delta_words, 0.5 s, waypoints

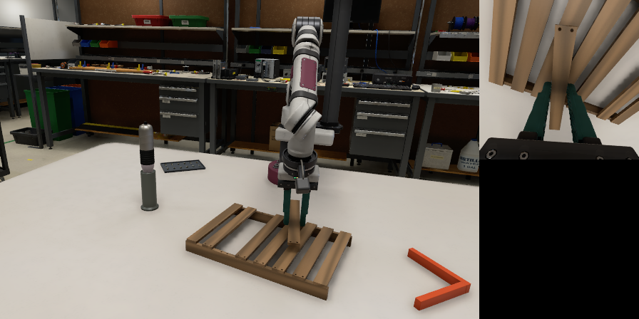R 135 366 704, 5 97 24, -99 1 16, 24. Camera 428, 1 31 95, 100 -3 0

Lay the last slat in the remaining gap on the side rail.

R left 97 down 10 near 12 cw 17 tipleft 1 close 1
